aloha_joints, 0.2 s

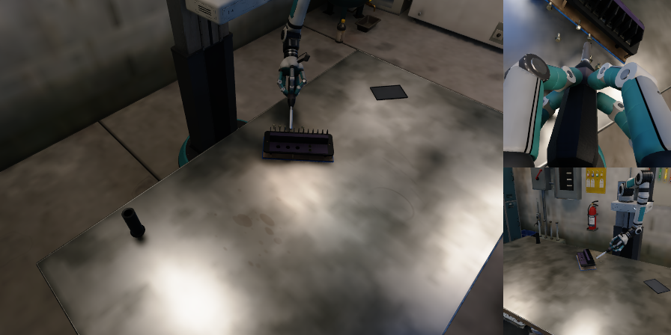R joints -39 65 127 -101 57 -57, 428 29 105, 55 -61 -56, -82 -50 -26, 26, tips 0 -22 143, 15 -5 143, 5 17 142, -19 15 144, -25 -11 145. Torso joints 832. Base. Camera 1103 -917 973, -45 47 -76, 73 69 -1
[-0.673, 1.140, 2.211, -1.769, 0.997, -0.997, 0.16, 0.000, -0.022, 0.143, 0.015, -0.005, 0.143, 0.005, 0.017, 0.142, -0.019, 0.015, 0.144, -0.025, -0.011, 0.145, 0.832, 0.000, 0.000, 0.000]

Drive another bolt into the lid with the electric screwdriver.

[-0.615, 1.150, 2.295, -1.975, 1.056, -0.907, 0.07, -0.003, 0.002, 0.128, -0.012, 0.003, 0.124, -0.005, -0.008, 0.124, 0.002, -0.019, 0.113, 0.013, 0.007, 0.113, 0.832, 0.000, 0.000, 0.000]
